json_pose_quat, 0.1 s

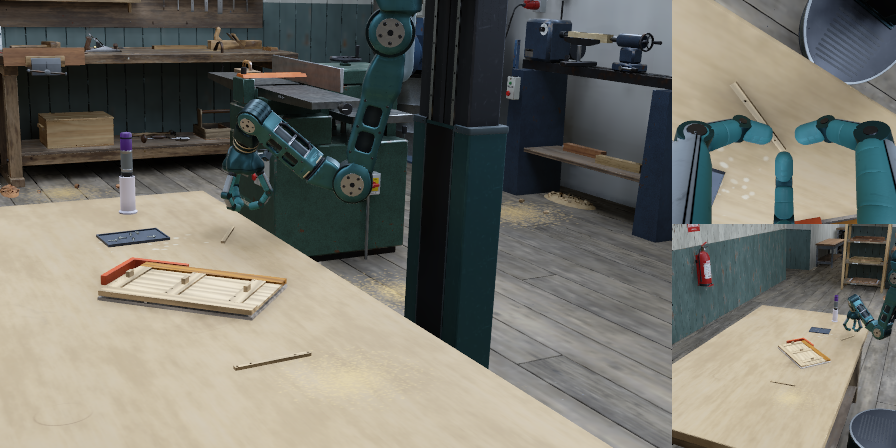R 334 -218 67, 0 0 -100, 2 100 0, 26, tips 0 -22 136, 18 11 136, -19 11 137. Base. Camera 1114 1729 593, -45 -85 -26, -89 46 3
{"arm": {"position": [0.334, -0.218, 0.067], "rotation": [0.000, 0.010, 1.000, 0.000], "gripper": 0.026, "thumb": [0.000, -0.022, 0.136], "index": [0.018, 0.011, 0.136], "middle": [-0.019, 0.011, 0.137]}, "base": [0.000, 0.000, 0.000]}

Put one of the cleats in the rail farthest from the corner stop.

{"arm": {"position": [0.344, -0.238, 0.042], "rotation": [0.001, 0.010, 1.000, 0.000], "gripper": 0.025, "thumb": [0.000, -0.021, 0.136], "middle": [-0.018, 0.010, 0.137]}}
